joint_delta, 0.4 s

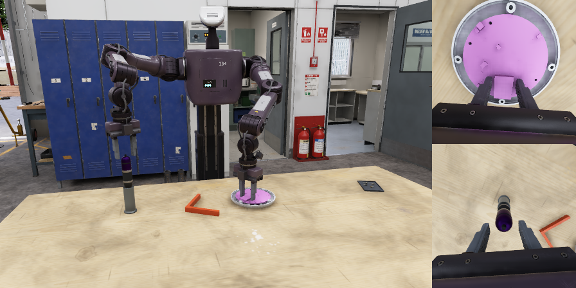R joints 110 54 -125 77 -74 15 81, 534 -418 986, 0 0 -100, -50 86 0, 51. L joints 69 0 -95 38 -70 -9 73, 561 34 792, 0 0 -100, 82 58 0, 42. Torso joints 786. Base. Camera 1615 -292 1273, -95 18 -24, 19 98 -2

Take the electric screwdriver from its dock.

R439498504487556483505495 B500500500
